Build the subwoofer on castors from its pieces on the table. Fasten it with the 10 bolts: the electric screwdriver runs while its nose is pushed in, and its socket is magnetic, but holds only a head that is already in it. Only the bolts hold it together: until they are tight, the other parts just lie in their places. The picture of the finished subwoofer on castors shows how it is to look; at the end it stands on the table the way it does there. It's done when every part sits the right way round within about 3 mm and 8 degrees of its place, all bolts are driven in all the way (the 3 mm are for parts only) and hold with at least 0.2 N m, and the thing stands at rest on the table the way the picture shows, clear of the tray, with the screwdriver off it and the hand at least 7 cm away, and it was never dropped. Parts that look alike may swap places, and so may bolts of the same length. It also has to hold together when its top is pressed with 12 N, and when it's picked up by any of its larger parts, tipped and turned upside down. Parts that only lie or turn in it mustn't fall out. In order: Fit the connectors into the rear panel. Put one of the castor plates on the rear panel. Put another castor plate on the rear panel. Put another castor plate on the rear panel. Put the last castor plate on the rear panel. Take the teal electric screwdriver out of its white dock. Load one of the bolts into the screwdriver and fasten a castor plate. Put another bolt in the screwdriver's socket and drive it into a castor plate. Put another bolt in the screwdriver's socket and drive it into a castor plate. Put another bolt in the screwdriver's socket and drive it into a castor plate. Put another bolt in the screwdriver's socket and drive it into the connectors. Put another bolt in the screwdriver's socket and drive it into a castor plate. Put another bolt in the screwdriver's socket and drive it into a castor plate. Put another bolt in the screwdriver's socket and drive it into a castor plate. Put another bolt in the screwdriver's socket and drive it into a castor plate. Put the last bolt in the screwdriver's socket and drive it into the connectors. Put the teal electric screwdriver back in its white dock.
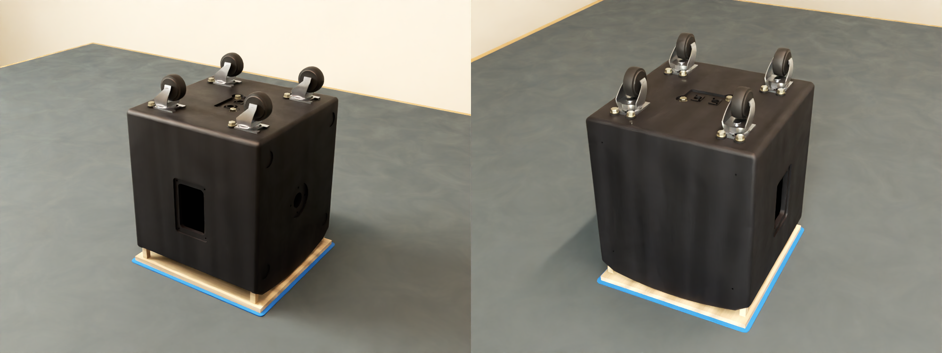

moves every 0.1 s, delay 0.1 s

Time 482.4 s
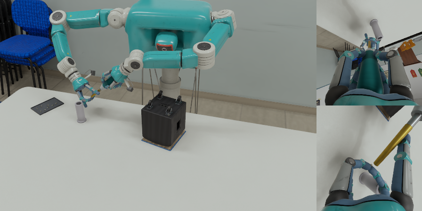C533 R415705582557571458441500419000t500495611i584500618m500506611r425500622e367631665 L440676573431568525493528404027t500520622i520500622m500480622r479500622e549634559

Li460506466m497537471r542506465
Li460506466m497537471r542506465
Li460506466m497537471r541506465
Li460506466m497537471r541506465
Li460506466m497537471r542506465
Li460506466m497537471r542506465
Li460506466m497537471r542506465
Li460506466m497537471r541506465
Li460506466m497537471r541506465
Li460506466m497537471r542506465
Li460506466m497537471r542506465
L500497501i460506466m497537471r542506465
Li460506466m497537471r541506465
Li460506466m497537471r541506465
Li460506466m497537471r542506465
Li460506466m497537471r542506465
Li460506466m497537471r542506465
Li460506466m497537471r541506465
Li460506466m497537471r541506465
Li460506466m497537471r542506465
Li460506466m497537471r542506465
Li460506466m498537471r542506465
Li460506466m498537471r541506465
Li460506466m498537471r541506465
L501500500i460506466m498537471r542506465
L503504499i460506466m498537471r542506465
L503508498i460506466m498537471r542506465
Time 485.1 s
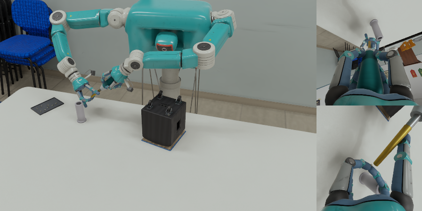C533 R415705582557571458441500419000t500495611i584500618m500506611r425500622e367631665 L440678573431568525493528404027t500520622i520500622m500480622r479500622e549635559

L502508499i460506466m498537471r541506465
R500497500 L500506500i460506466m498537471r541506465
L499502501i460506466m498537471r542506465
L499499501i460506466m498537471r542506465
